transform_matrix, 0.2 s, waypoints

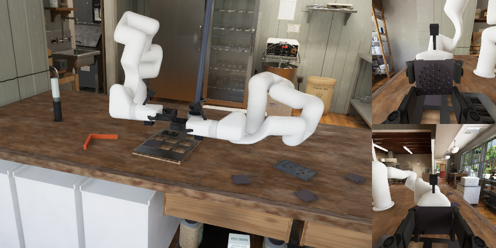R 427 -18 167, 2 100 6, 100 -2 -2, 69. L 428 17 131, 0 -100 0, -100 0 0, 61. Camera 1652 373 604, -91 -24 -35, -27 96 5
right matrix: 0.014 1.000 0.019 0.427 -0.056 -0.018 0.998 -0.018 0.998 -0.015 0.056 0.167; gripper: 0.069
left matrix: -0.001 -1.000 -0.003 0.428 0.000 0.003 -1.000 0.017 1.000 -0.001 0.000 0.131; gripper: 0.061

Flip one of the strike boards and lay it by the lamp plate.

right gripper: 0.066
left gripper: 0.052
